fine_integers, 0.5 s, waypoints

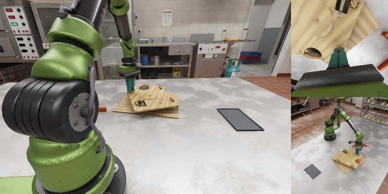R 473 -64 58, 0 0 -100, -66 75 0, 7. Camera -174 -122 314, 90 -2 -43, -3 -100 -1
47259,-6411,5798,-11032,29382,-9,653

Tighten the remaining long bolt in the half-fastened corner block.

47041,-6013,5795,725,31366,-29,732
